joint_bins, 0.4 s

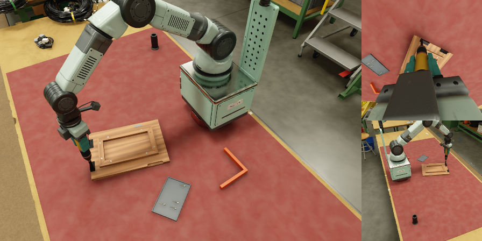R joints 0 49 6 82 -6 48 -13, 574 9 942, 3 0 -100, 36 -93 1, 32. Camera 552 655 1690, -33 -57 -76, -86 51 -1

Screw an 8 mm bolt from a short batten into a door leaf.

128 128 128 128 128 128 128 0
